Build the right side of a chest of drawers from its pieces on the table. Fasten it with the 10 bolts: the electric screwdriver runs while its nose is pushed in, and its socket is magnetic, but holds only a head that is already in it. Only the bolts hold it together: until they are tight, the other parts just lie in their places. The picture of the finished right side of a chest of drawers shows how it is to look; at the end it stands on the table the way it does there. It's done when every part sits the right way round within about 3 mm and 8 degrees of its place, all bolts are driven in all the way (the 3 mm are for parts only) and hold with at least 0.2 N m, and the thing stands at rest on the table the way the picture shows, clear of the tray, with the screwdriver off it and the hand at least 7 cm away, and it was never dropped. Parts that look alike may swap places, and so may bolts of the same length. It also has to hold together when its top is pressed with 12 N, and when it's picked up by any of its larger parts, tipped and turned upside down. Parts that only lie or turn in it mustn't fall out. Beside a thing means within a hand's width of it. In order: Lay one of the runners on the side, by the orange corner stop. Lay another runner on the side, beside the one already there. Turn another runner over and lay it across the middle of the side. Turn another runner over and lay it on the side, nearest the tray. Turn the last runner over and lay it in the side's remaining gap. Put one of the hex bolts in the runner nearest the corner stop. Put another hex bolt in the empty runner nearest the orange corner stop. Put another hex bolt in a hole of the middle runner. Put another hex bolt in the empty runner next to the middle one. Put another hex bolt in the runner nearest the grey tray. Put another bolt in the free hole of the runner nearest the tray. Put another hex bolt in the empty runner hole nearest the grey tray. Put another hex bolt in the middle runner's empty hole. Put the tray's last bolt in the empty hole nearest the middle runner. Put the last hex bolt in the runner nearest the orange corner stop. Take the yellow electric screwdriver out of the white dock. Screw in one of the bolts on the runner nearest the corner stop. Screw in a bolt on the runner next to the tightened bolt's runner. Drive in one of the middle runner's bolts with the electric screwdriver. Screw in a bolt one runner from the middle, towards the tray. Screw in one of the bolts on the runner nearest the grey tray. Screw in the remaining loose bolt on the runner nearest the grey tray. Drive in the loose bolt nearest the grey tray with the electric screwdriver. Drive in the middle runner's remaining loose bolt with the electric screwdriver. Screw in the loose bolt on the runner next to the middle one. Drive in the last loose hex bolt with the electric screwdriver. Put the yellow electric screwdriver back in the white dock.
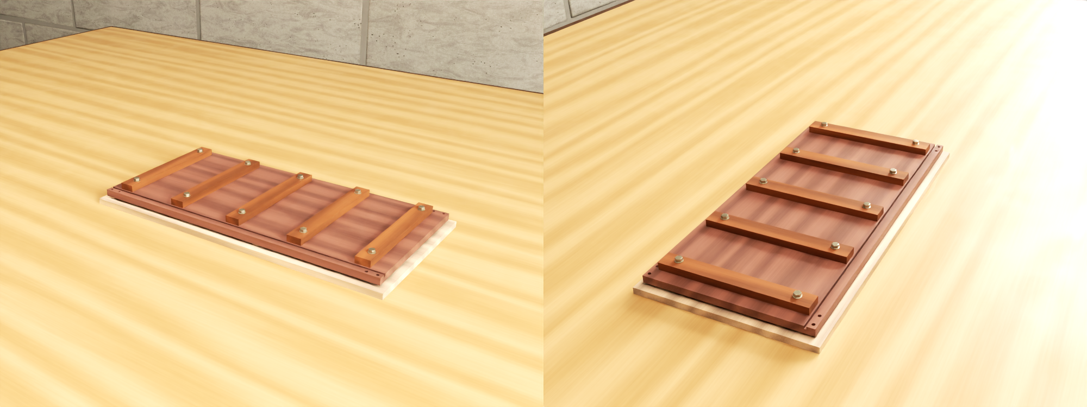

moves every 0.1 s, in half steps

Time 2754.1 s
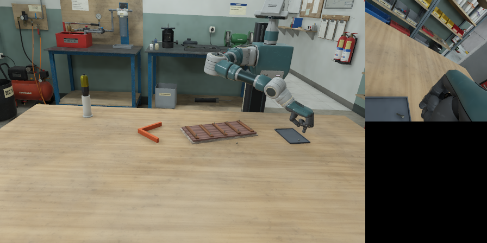C522 R632614518519598491589479459000t521544580i517548625m506543574r490540566l478539560e541559585

Rt499498519i498519504
Rt497480539i498536504
Rt494451540i498545500
Rt495447524i500539495l501500500
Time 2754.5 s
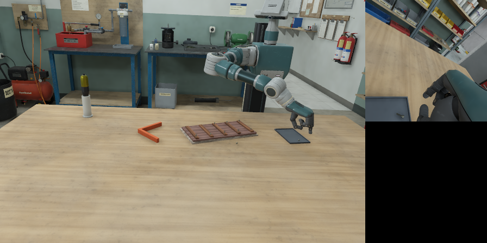C522 R632614518519598491589479459020t518527618i515581629m506543574r490540566l478539560e541559585

hold
Ri500513496
Rt500494499
Ri500506498
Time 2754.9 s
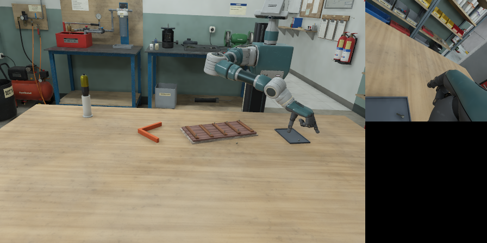C522 R632614518519598491589479459069t515488623i515601625m506543574r490540566l479539560e541559585

hold
hold
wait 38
R500500504502500502500t500508502i500497501
R500506506508502503500t500513502i500491501
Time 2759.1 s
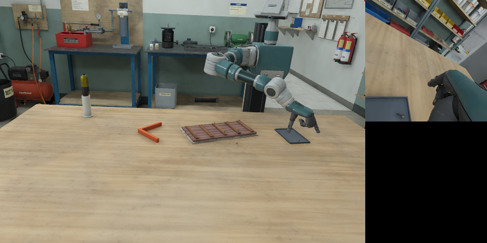C522 R632614518519598492589479459069t515489623i515603625m506543574r490540566l479539560e541559585

R498516506517502507500t500515500i500488501
R499536508523502509500t500511497
R499550508527502508500t500509492
R499550508520502507500t500511485i500494491
